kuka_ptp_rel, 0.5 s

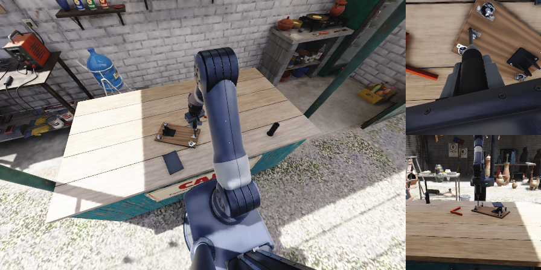R joints 0 47 90 5 34 -20, 552 13 931, 15 5 -99, -29 96 0, 33. Torso joints 590. Base. Camera 9 131 1604, 54 -18 -82, -31 -95 0

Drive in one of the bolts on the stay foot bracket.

PTP_REL {A1 -0.12, A2 -1.22, A3 0.00, A4 -0.18, A5 1.21, A6 0.32}
GRIP(0.0)
